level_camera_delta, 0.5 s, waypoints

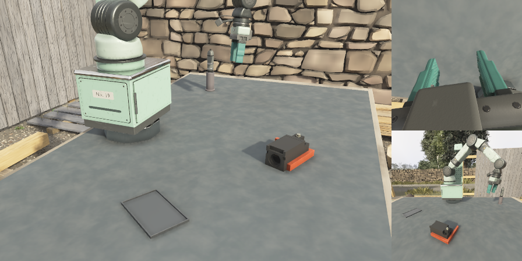R 159 272 1341, -11 99 -13, 20 -11 -97, 58. Camera 476, 0 40 92, 100 1 0

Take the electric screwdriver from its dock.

R436478674508526489500
